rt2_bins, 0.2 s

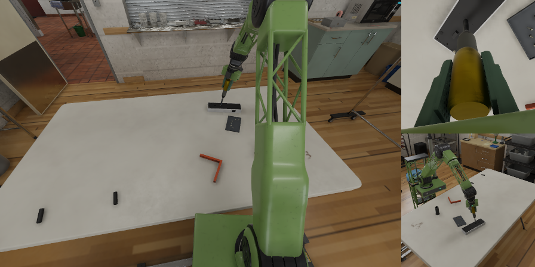R 936 59 190, 0 19 -98, -61 -78 -16, 34. Base. Head 2 48. Camera 19 197 747, 67 2 -74, 3 -100 0

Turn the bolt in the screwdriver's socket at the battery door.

0 127 127 128 129 126 129 255 128 128 128 128 128
